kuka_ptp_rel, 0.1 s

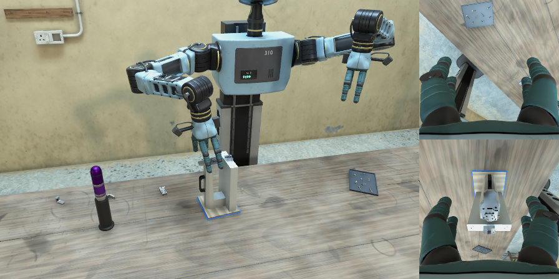R joints 78 62 -73 97 92 -94 -153, 486 -290 204, -2 13 -99, -99 -13 0, 112, tips 19 -66 131, 19 65 131, -19 65 131, -19 -65 131. L joints 116 50 -91 101 -70 104 14, 446 208 363, 0 0 -100, 77 -64 0, 112, tips 19 66 131, 19 -66 131, -19 -66 131, -19 66 131. Torso joints 685. Base. Camera 1327 -470 709, -87 19 -46, 22 98 0

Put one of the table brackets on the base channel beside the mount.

R: SET_thumb({thumb_x 0.0, thumb_y 3.5, thumb_z -0.7})
R: SET_index({index_x 0.0, index_y -3.9, index_z -0.1})
R: SET_middle({middle_x 0.0, middle_y -3.9, middle_z -0.1})
R: SET_ring({ring_x 0.0, ring_y 2.9, ring_z -0.1})
